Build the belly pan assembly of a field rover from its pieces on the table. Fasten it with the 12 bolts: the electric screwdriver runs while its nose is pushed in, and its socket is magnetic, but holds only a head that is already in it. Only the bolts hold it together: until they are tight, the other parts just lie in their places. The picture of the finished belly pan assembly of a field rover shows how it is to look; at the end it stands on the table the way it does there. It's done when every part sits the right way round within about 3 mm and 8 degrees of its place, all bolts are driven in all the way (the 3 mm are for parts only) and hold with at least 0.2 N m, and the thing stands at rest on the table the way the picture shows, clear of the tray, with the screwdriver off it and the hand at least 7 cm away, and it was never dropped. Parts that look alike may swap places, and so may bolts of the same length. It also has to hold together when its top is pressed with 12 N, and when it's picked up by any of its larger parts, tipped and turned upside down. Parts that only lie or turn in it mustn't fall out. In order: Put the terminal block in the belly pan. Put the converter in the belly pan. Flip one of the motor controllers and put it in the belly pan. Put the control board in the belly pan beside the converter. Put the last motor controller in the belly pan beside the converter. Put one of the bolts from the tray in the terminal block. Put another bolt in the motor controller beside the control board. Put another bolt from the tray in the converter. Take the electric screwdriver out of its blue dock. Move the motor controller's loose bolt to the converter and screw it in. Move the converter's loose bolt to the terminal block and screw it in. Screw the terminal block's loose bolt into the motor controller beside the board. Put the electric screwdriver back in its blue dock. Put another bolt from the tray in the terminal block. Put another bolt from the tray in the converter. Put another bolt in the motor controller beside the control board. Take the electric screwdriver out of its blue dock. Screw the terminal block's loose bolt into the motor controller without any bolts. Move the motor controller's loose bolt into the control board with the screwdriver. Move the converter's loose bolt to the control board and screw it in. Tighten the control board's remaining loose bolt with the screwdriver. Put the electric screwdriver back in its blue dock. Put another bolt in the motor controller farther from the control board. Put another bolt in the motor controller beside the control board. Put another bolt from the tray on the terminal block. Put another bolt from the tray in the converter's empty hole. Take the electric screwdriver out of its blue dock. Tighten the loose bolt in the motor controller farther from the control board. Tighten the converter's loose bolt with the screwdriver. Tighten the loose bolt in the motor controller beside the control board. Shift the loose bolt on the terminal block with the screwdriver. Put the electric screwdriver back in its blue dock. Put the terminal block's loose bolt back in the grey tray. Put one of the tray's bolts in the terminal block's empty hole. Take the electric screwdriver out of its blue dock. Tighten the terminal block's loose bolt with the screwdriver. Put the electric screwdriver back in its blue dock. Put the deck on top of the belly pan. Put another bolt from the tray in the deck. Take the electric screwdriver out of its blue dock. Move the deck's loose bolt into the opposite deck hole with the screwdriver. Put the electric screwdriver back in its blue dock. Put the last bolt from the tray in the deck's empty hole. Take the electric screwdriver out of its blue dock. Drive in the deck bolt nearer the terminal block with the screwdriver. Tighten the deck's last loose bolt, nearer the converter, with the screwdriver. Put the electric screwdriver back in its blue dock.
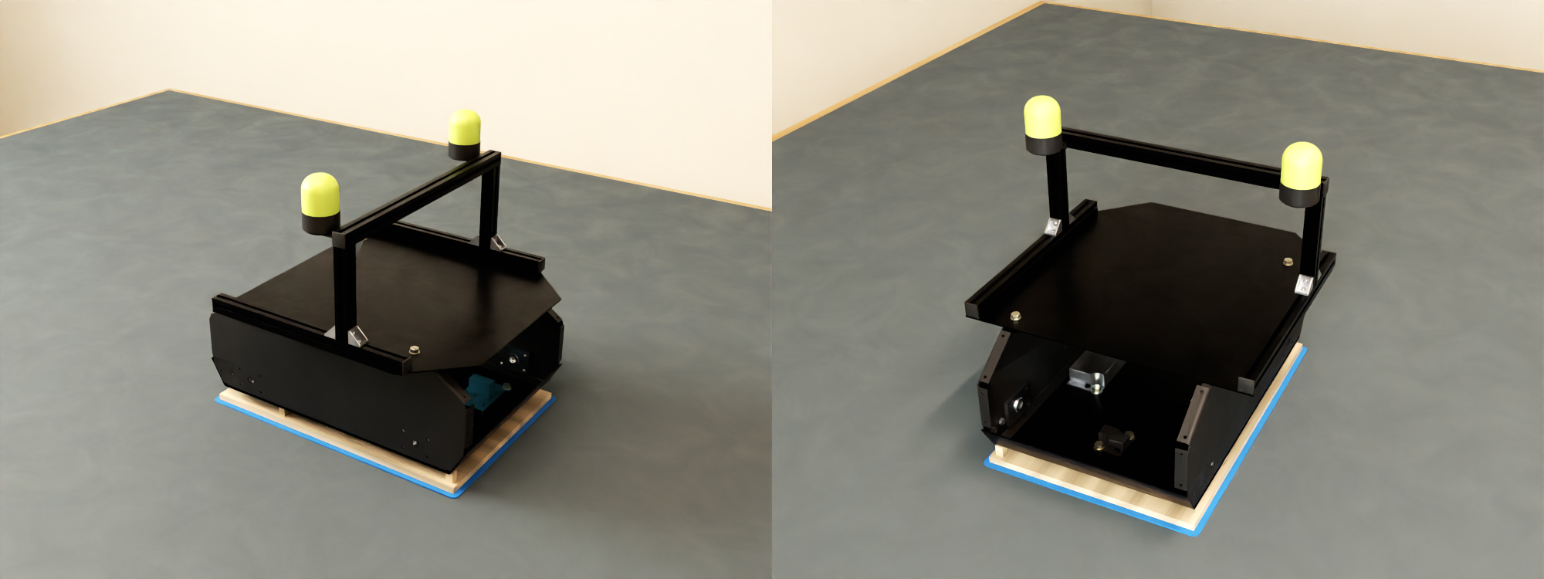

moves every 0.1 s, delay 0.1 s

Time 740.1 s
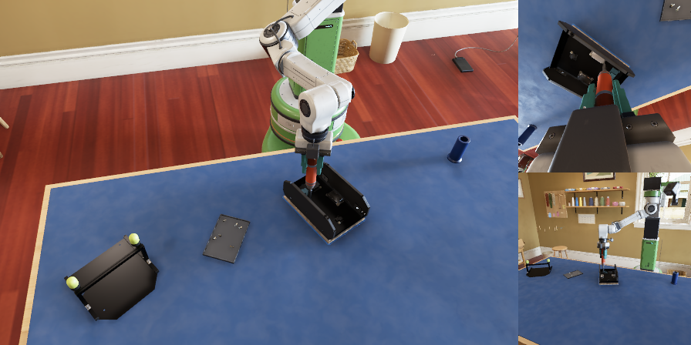C548 R541721448504600495401504516030e518671534

hold
hold
hold
hold
R498502503498500499500
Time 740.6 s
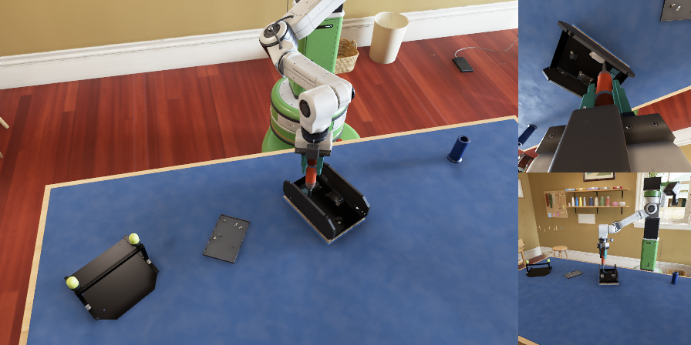C548 R541721448504600495401504515030e518671534

R494503508495500496500
R491504512493500494500
R491504512492500494500
R492504511493500494500
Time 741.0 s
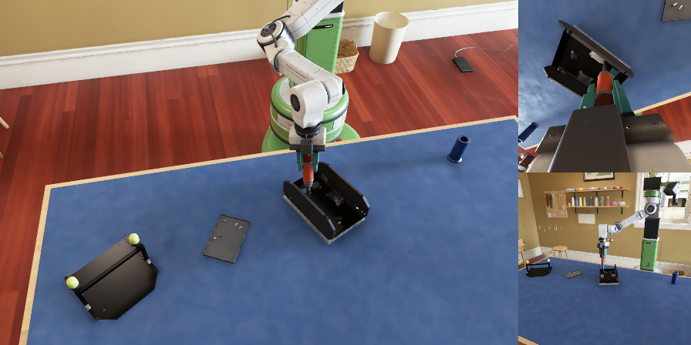C548 R538722452511598485402513515030e516676545

R493504510493500494500
R493505510492500494500
R492506510492500494500
R492506510492500493500e502512527
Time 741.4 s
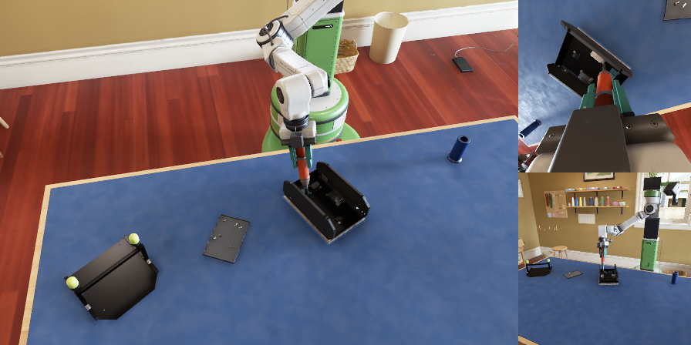C548 R534724456520594474404524512030e516683556

R492506510492500493500
R493506509492500494500
R495506508493500495500
R496505507493500495500
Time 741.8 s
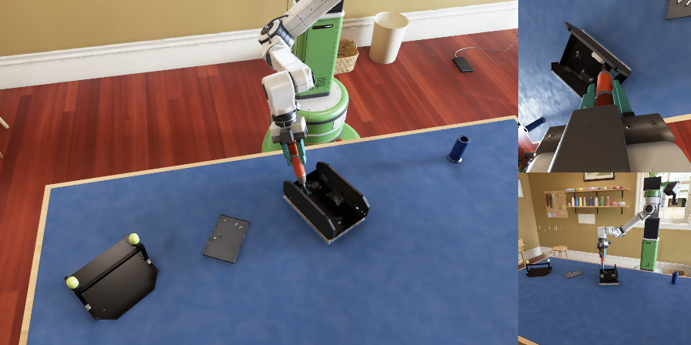C548 R532726460528589464406534509030e517687565

R496505506494500496500
R496504505496500496500
R496504504497500497500
R498503503498500498500
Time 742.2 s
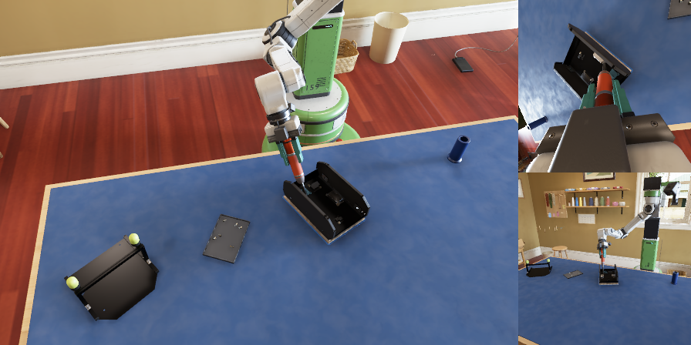C548 R530728462534583456409541506030e521692572

R499502501499500499500
R500501500
hold
R501500500
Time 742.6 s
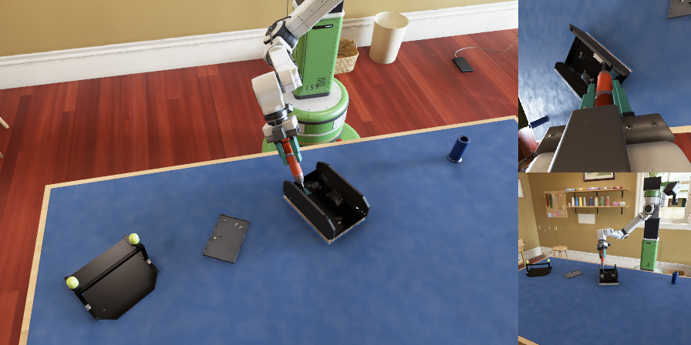C548 R529728463535582455409542505030e521693573

hold
hold
hold
hold
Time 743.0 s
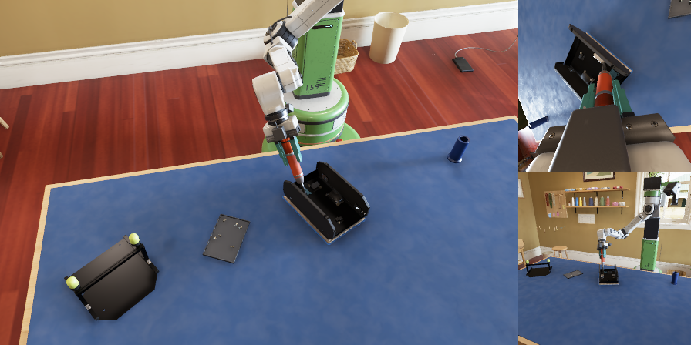C548 R529728463535582455409542506030e521693573

hold
hold
hold
hold
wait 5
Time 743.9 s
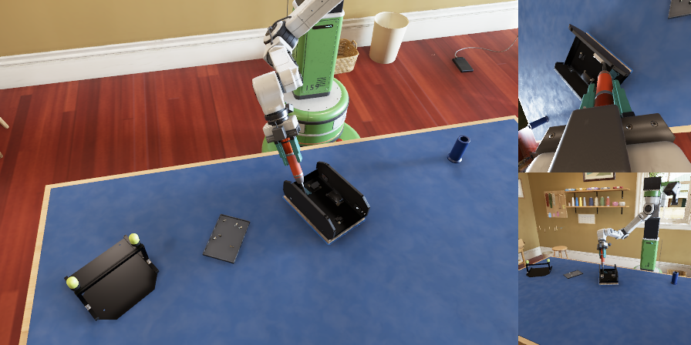C548 R529728463535582455409542506030e521693573

hold
hold
hold
hold
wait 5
